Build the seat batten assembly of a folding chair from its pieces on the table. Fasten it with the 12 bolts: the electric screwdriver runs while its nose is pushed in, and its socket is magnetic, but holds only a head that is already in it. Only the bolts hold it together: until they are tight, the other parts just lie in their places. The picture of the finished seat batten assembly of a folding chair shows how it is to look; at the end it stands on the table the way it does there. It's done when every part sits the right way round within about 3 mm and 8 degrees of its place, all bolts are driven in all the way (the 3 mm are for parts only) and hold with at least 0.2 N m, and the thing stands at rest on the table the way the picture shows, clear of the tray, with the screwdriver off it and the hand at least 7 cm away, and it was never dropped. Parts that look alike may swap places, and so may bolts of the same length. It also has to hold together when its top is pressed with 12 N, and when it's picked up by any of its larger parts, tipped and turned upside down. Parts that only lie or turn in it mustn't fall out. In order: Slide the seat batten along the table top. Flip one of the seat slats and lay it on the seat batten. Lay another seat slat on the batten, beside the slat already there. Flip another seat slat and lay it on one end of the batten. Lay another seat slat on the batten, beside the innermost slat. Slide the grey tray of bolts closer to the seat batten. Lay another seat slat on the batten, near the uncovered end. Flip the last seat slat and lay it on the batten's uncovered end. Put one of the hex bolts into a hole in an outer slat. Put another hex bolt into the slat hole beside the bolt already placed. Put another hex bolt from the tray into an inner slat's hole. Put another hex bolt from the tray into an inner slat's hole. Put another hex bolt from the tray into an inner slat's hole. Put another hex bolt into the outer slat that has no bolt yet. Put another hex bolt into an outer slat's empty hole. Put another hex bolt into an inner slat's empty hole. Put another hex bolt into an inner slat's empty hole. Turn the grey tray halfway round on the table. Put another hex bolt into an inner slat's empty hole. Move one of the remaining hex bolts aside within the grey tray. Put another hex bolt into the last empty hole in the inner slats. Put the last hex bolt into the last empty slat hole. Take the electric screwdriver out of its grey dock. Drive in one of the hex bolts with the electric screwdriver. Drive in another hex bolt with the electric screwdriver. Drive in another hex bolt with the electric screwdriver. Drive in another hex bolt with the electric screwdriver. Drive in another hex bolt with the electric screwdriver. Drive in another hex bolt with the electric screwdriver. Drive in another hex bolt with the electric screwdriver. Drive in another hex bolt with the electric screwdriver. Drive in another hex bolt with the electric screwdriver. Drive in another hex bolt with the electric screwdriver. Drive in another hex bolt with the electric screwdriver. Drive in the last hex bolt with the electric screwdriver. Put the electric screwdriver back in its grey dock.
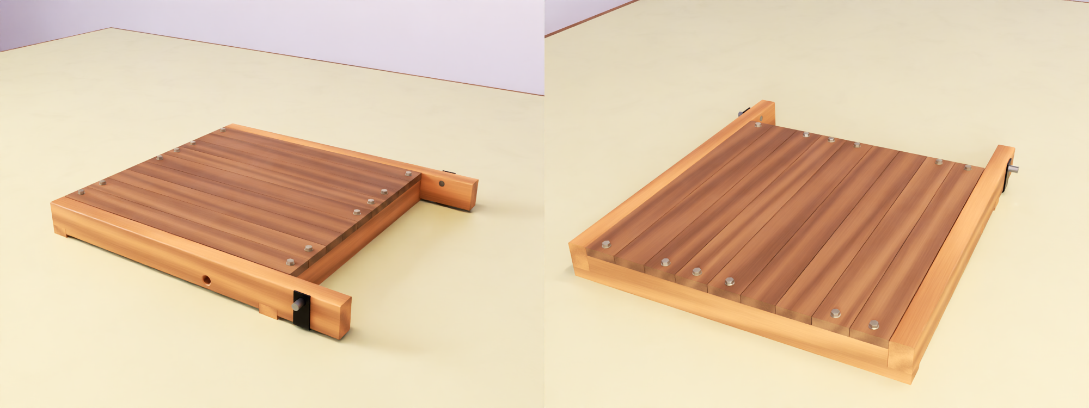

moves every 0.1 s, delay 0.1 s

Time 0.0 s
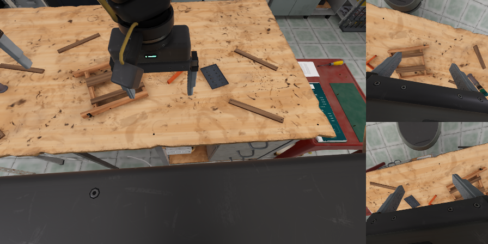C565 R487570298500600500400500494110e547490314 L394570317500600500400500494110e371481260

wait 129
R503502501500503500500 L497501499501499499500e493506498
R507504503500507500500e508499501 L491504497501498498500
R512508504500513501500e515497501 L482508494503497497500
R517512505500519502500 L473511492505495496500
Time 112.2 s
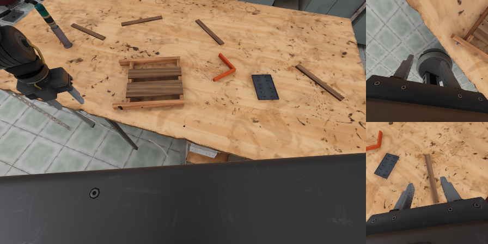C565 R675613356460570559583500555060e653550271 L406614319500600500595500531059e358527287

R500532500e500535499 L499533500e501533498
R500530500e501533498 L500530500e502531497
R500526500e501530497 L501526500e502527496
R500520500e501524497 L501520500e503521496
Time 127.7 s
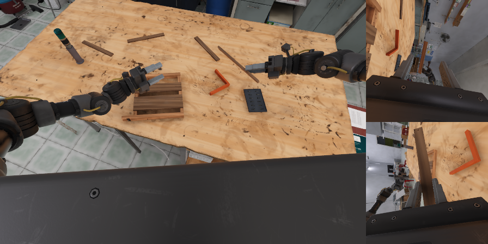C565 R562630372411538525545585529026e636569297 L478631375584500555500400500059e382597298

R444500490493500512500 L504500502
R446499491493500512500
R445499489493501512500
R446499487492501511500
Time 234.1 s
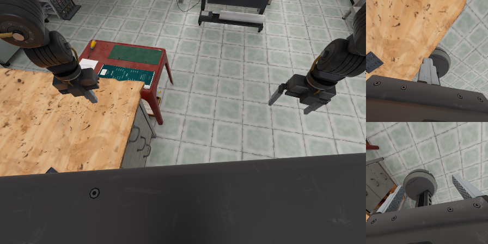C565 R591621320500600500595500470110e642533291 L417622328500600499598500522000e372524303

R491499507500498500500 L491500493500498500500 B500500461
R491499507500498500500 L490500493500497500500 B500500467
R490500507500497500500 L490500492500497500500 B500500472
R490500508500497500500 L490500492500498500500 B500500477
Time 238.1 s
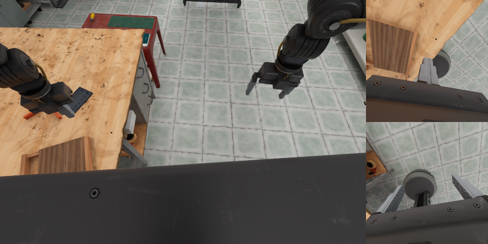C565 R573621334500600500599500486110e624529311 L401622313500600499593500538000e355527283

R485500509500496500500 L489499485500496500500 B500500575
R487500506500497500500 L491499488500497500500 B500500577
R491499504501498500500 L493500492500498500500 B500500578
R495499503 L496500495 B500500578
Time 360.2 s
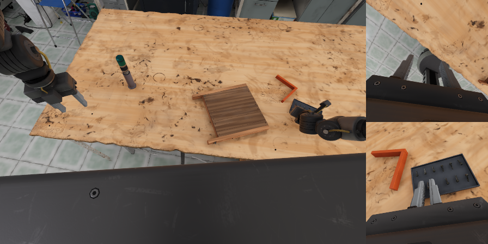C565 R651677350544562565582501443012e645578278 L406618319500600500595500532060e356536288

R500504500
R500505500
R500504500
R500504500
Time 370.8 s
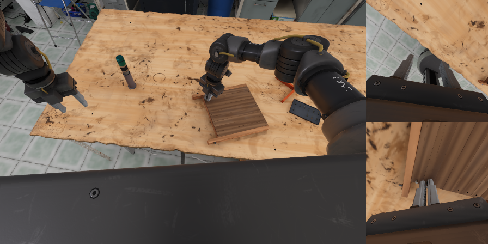C565 R531671363496600498569501427006e576577330 L406618319500600500595500532060e357536289

R500501497
R500501497
R500501497
R500502498
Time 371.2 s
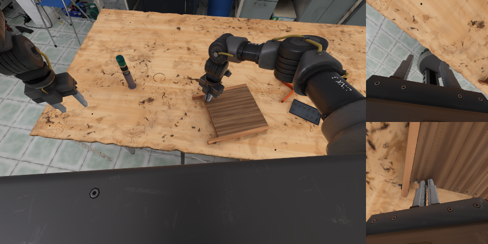C565 R531671363497600497568500427006e576577330 L406618319500600500595500532060e357536288

R499502498
R498502498
hold
R500501499497500502500
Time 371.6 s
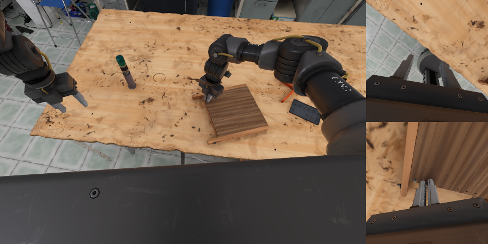C565 R530672362497600497568500427006e576577330 L406618319500600500595500532060e357536288

R499501498495500505500
R500501499491500509500
R500501500488500512500
R501502500487500514500
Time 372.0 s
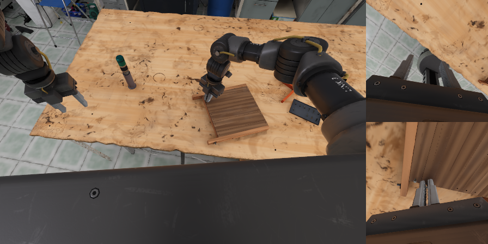C565 R530672362488599488568499427006e575578330 L406618319500600500595500532060e356536288

R501502500487500514500
R500501500491500509500
R500500500497500503500
hold
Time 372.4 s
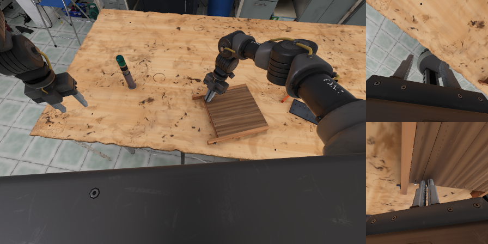C565 R531673362473593474568499427006e571580330 L406618319500600500595500532060e356536288

hold
hold
hold
R500501500
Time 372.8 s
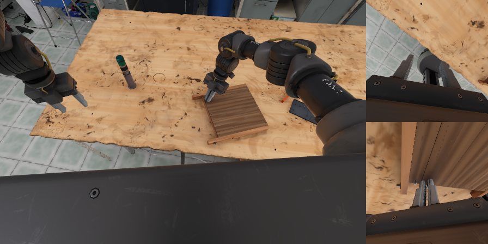C565 R531673362473593474568500427006e571580330 L406618319500600500595500532060e356536288

R500502500
R500502500
hold
hold
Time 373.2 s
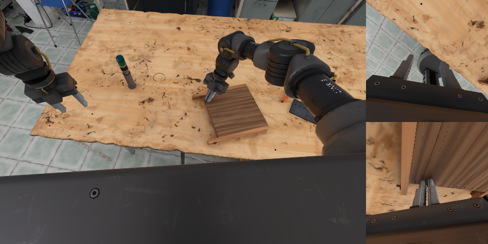C565 R531673362473593474568499427006e570580330 L406618319500600500595500532060e357536288

R500500499500500500514
R500500499500500500507
hold
hold
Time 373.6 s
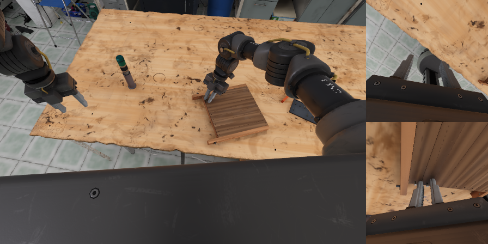C565 R531673362473593474568499427016e570580330 L406618319500600500595500532060e357536288

hold
hold
hold
hold
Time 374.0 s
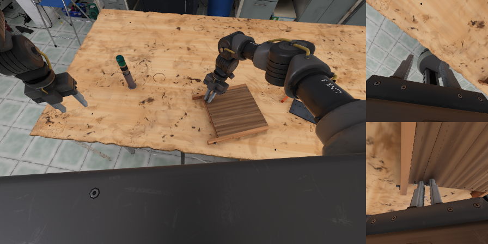C565 R531673362473593474568499427013e570580330 L406618319500600500595500532060e357536288

hold
hold
hold
hold
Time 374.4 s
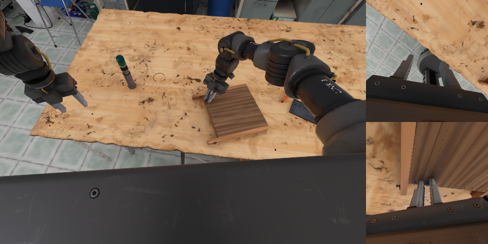C565 R531673362473593474568499427013e570580330 L406618319500600500595500532060e357536288

hold
hold
hold
hold
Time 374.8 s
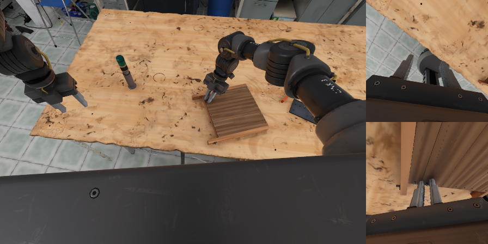C565 R531673362473593474568499427013e570580330 L406618319500600500595500532060e357536288

hold
hold
hold
hold
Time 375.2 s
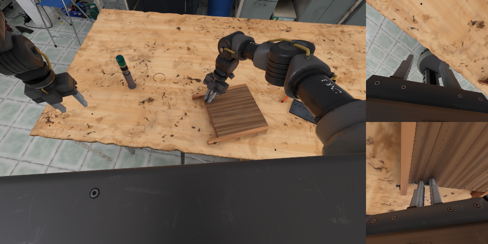C565 R531673362473593474568499427013e570580330 L406618319500600500595500532060e357536288

hold
hold
hold
hold
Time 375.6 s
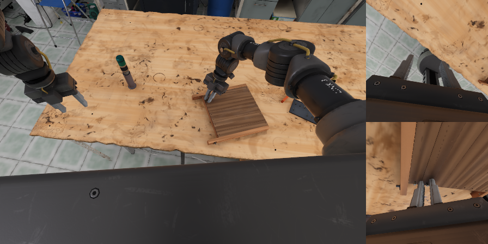C565 R531673362473593474568499427013e570580330 L406618319500600500595500532060e357536288

hold
hold
hold
hold
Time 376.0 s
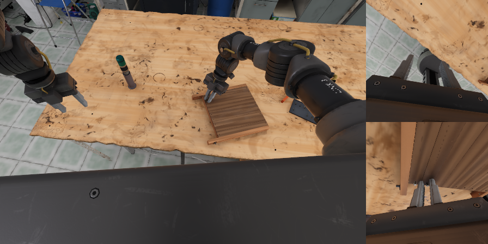C565 R531673362473593474568499427013e570580330 L406618319500600500595500532060e357536288

hold
hold
hold
hold
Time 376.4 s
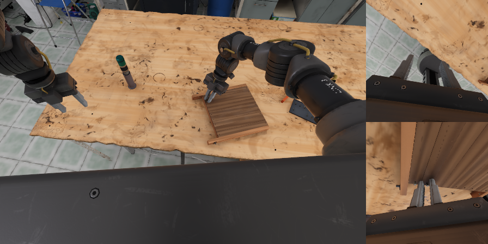C565 R531673362473593474568499427013e570580330 L406618319500600500595500532060e357536288

hold
hold
hold
hold
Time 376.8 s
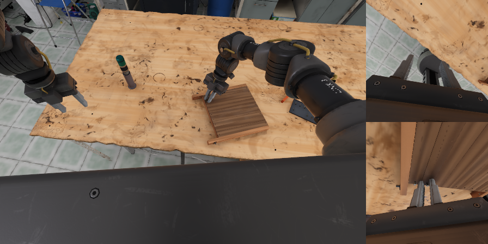C565 R531673362473593474568499427013e570580330 L406618319500600500595500532060e357536288

hold
hold
hold
hold
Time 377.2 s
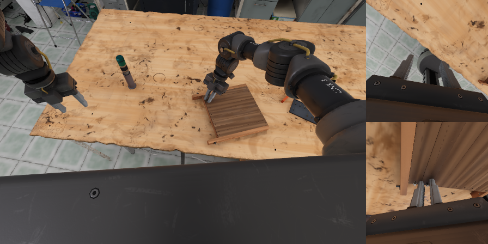C565 R531673362473593474568499427013e570580330 L406618319500600500595500532060e357536288

hold
hold
hold
hold
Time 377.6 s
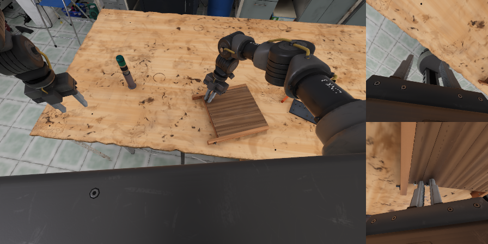C565 R531673362473593474568499427013e570580330 L406618319500600500595500532060e357536288

hold
hold
hold
hold
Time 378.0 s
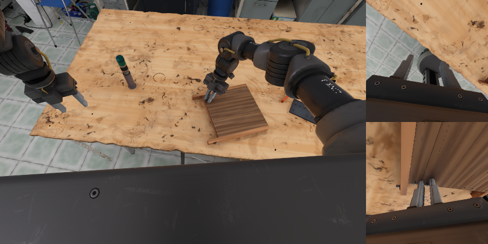C565 R531673362473593474568499427013e570580330 L406618319500600500595500532060e357536288

hold
hold
hold
hold
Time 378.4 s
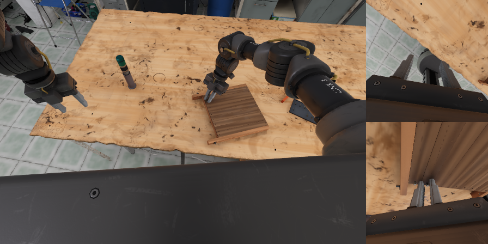C565 R531673362473593474568499427013e570580330 L406618319500600500595500532060e357536288

hold
hold
hold
hold
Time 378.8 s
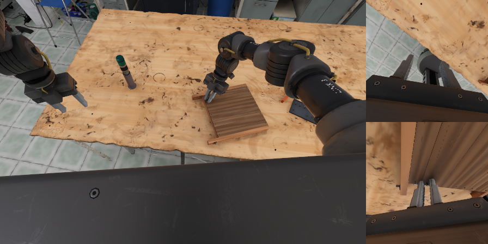C565 R531673362473593474568499427013e570580330 L406618319500600500595500532060e357536288

hold
hold
hold
hold
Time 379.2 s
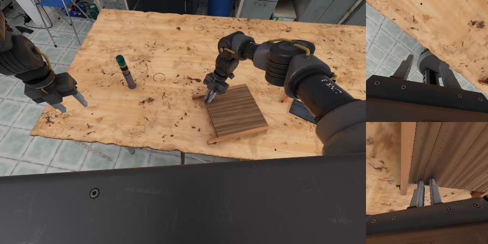C565 R531673362473593474568499427013e570580330 L406618319500600500595500532060e357536288

hold
hold
hold
R500497500
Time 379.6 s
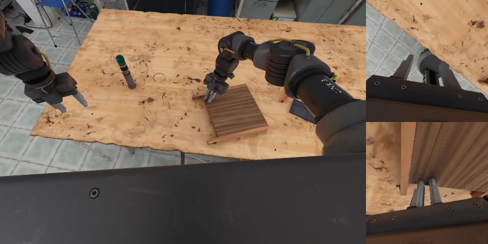C565 R531673362473593474568499427013e570580330 L406618319500600500595500532060e357536288

R501494500
R506490500501499499500
R513488498503499498500
R524486496506499496500
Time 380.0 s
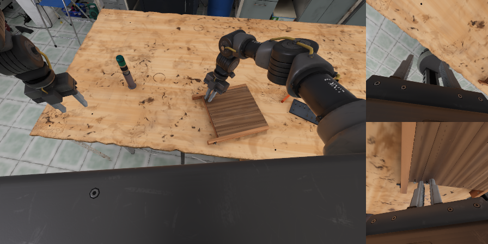C565 R532671362473593474569499427013e573579330 L406618319500600500595500532060e357536288

R534487494508498494500e549484495
R544488493509498492500
R550490491510498491500
R553493491512497491500
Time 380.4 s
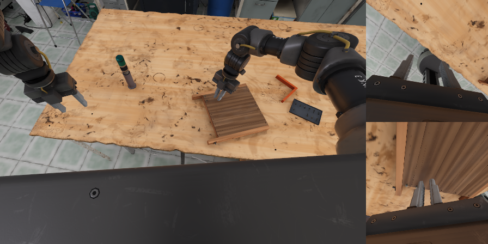C565 R545665360482597484570501429013e591573328 L406618319500600500595500532060e356536288

R555495491512497491500
R556498490512497490500e543489479
R555500490512497490500
R553501491512497490500
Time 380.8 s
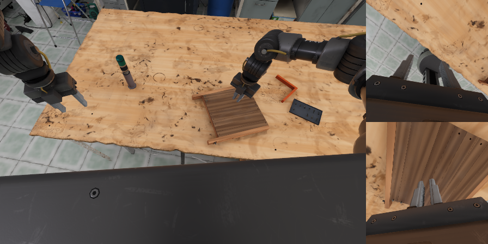C565 R570664356498600503574504433013e616568317 L406618319500600500595500532060e356536288

R555501492512497490500
R555500492512497490500
R555501490512497491500
R555501490512497491500
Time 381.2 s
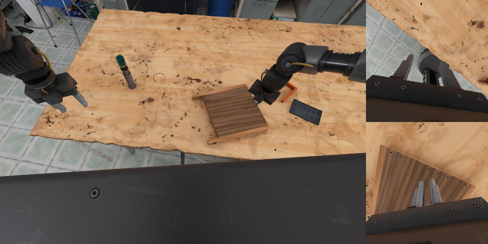C565 R590664353510598518577504436013e627567308 L406618319500600500595500532060e357536288

R554501492512497490500
R553503493512497490500
R553505493512497490500
R554506492512498491500
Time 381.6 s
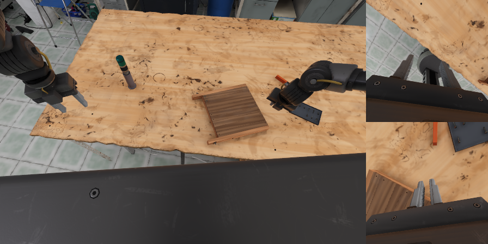C565 R613665349522591535580504440013e640566293 L406618319500600500595500532060e356536288

R554506493513498491505
R554507493513497491500
R552508493512497491508
R549508492512497491500
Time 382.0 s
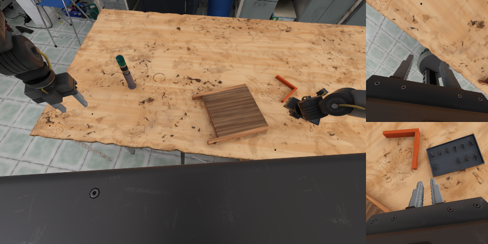C565 R635668346532580551582503443018e649567277 L406618319500600500595500532060e356536289

R545509491512497491506e504507486
R538510492510497492500
R530512496508498494500
R519512498505498496500
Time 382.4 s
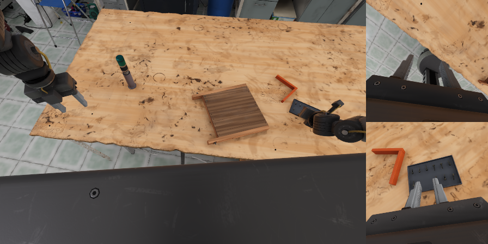C565 R656672342540565564585500447027e650570270 L406618319500600500595500532060e356536288

R508509499503499498500
R502505499
R500502500501500500504
hold
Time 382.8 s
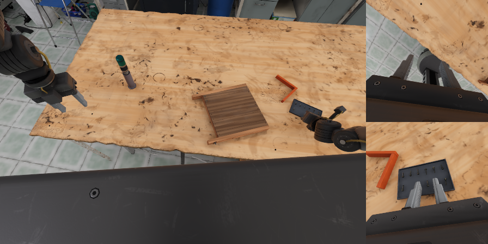C565 R660675341541562567585500448027e649573271 L406618319500600500595500532060e356536288

hold
hold
R499500500500500500497
hold
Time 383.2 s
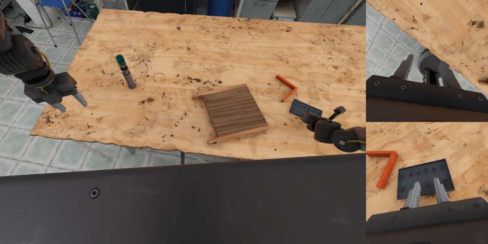C565 R660675341541562567585500448031e649573271 L406618319500600500595500532060e356536288

hold
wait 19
R501500501500500500484
R502501502500499500500
R502503503500498500500
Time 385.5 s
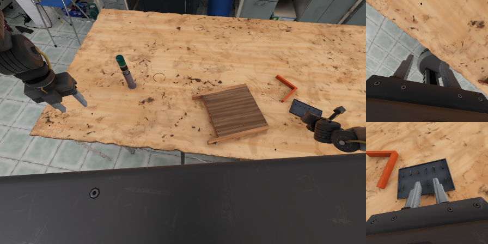C565 R660675342541562567585500448028e649573271 L406618319500600500595500532060e357536288

R501504503500498500500
R501503503500498500500
R502503503500498500500
R502503503500498501500
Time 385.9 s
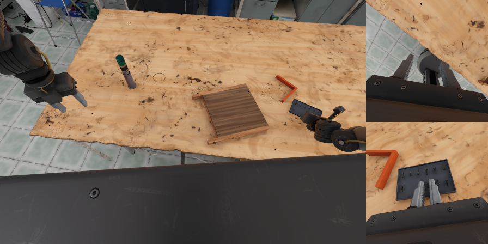C565 R660676343539562568587500451012e649574272 L406618319500600500595500532060e356536288

R502503502
R502504501500499500500
R500505501
R499505501
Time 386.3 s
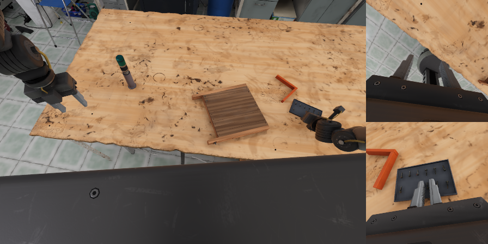C565 R661678344537562569588501452012e648576273 L406618319500600500595500532060e356536288

R499504500
R500504499
R500503499
R500500500
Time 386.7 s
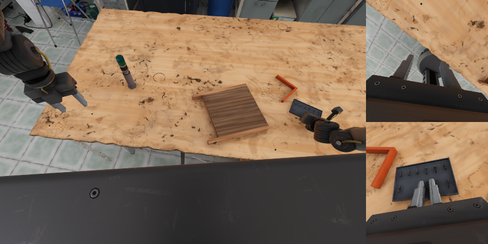C565 R661679344537562569588500452012e647577273 L406618319500600500595500532060e357536288

R500500500
hold
hold
hold
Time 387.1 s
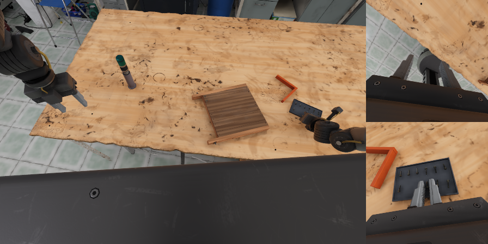C565 R661679344537562569588500452012e648576273 L406618319500600500595500532060e357536288

hold
R500500500500500500488
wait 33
R500499500
R499496500
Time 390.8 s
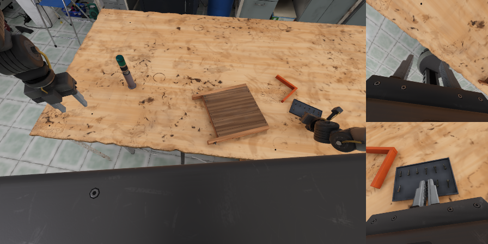C565 R661679344537562569588500452006e648576273 L406618319500600500595500532060e357536288

R496491500499500501500
R490485499498499503500
R481479498496499505500
R470475498495498508500
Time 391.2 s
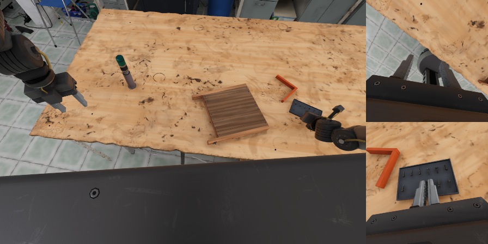C565 R658675343535564568588502453006e650571270 L406618319500600500595500532060e356536288

R461475499493497510500
R453476501492497512500
R450478501491497513500
R450481499490496514500
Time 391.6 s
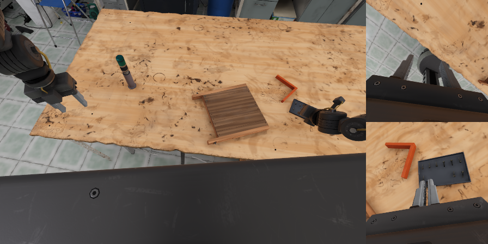C565 R644666343525573563589509455006e653564267 L406618319500600500595500532060e356536289

R449483498490496514500
R447484499490496515500
R445485500490496515500e495494518
R444486499489496514500
